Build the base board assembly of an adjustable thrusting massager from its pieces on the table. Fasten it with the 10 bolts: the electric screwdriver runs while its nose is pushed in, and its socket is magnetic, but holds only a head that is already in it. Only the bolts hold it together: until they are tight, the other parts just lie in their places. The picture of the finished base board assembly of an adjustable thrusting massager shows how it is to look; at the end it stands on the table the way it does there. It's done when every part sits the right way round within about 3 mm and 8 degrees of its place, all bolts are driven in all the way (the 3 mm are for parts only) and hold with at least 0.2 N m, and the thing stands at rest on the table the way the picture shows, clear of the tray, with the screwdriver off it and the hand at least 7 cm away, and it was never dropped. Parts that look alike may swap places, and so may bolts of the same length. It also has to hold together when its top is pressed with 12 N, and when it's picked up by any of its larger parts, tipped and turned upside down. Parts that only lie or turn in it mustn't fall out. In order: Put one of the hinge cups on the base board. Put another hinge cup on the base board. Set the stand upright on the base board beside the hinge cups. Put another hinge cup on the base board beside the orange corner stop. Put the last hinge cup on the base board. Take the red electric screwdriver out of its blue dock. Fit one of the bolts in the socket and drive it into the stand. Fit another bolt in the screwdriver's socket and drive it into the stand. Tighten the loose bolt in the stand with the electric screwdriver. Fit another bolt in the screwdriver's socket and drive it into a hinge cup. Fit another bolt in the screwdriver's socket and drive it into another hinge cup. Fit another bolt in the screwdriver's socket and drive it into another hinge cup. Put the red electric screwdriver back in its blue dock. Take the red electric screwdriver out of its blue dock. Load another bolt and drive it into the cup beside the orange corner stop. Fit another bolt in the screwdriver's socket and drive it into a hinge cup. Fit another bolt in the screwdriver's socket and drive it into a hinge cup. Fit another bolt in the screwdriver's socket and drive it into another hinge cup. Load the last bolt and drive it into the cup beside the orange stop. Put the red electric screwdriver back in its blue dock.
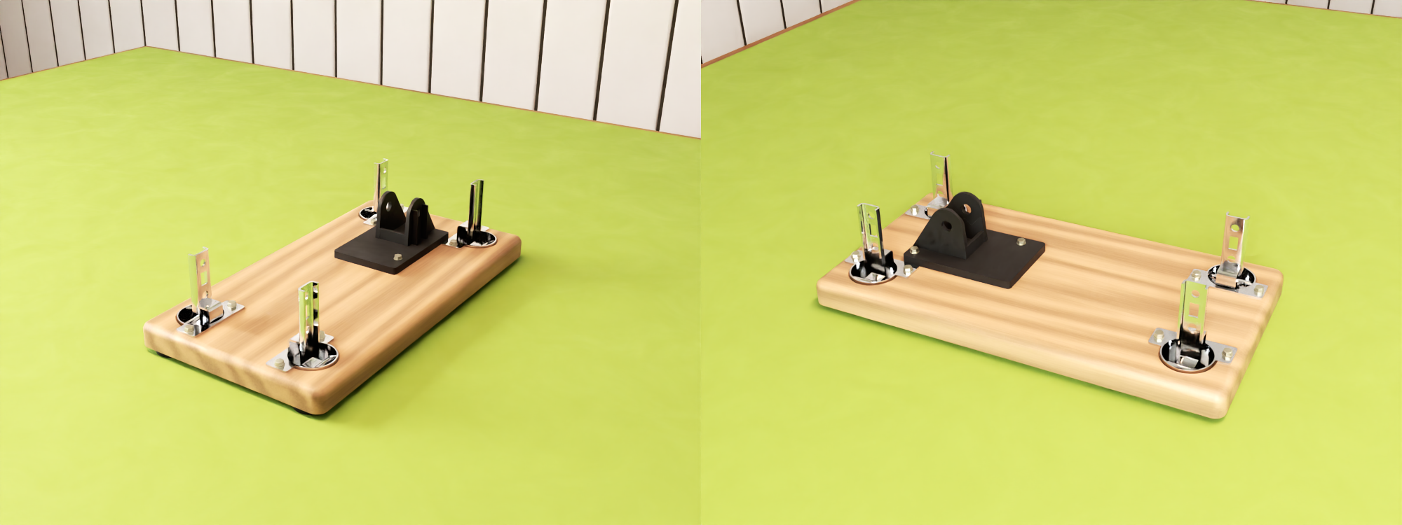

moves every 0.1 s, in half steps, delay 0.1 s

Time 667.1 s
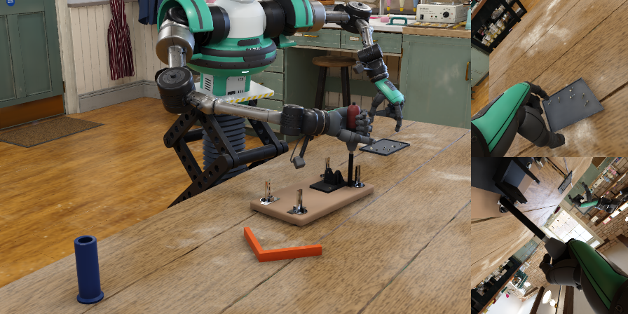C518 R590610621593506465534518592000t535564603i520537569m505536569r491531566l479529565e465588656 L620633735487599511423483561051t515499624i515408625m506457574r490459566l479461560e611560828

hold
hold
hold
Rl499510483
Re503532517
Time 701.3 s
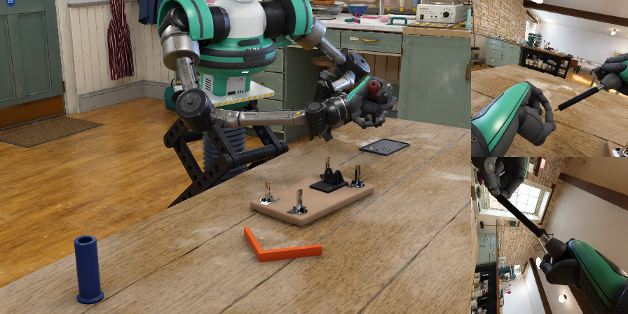C518 R608595648595511472528437572000t535564603i520537569m505536569r491531566l479529565e476605669 L601621683516553417404530500000t518459606i519447608m507456570r490460563l479460557e605602799

R497488490 L501502511505500502500t501494496i501506496m499500500r500499499
R491476475 L503506526512502505500t502487492i503512492m500500498r500499498l500500499
R471470457494504506500l500510484 L507510544521502509500t503481486i504517487m500500497r500500497l500500498
R447476447485510511500 L509514560528502514500t503481486m500500497r499500497l501499498
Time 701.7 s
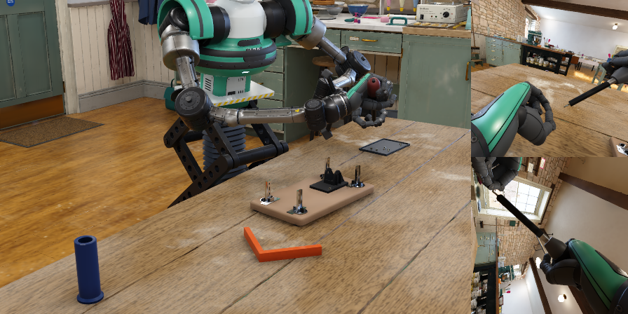C518 R606592644595511472528437572000t535564603i520537569m505536569r491531566l479529565e476604668 L601623686514558420404527503000t518458606i519448607m506456569r490459562l478460556e606601801

R429482444479514512500 L509514564533500513500t503481486i504517487m500500497r499500497l501499498
R419490447476516514500l499510484 L510514561535498512500m500500497r500499497l500499498
R419494450475518517500 L509514552534496511500t503481486m500500497l500500498
R420492451475518517500 L509512543529496507500i504517488m500500497r500499498l500500498
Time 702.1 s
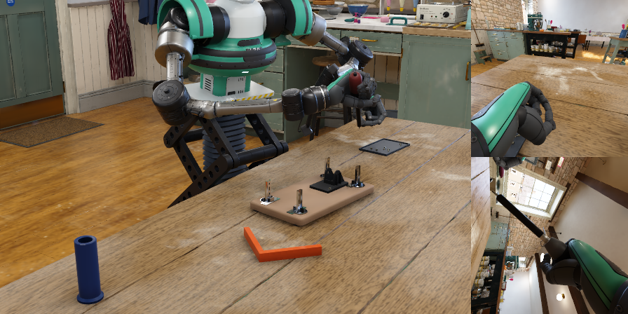C518 R591589632590514460542452577000t535564603i520537569m505536569r491531566l479529565e462598661 L603627700508576436402517507000t518457606i519448607m506456565r490459558l479459553e609593810

R420490451475516517500 L508512539526494506500t502484489i503515490r500499498l500499498
R419490450475516517500 L508512539529492507500t503482487i504517488m500499499l500500499e509484500
R420492449474516515500r499509484 L507514540532492507500t502485489i503514490m500499501r499500500
R419494447476516514500l499510484 L508514542533490509500t501492495i501507496m500502503r500500503l501502503
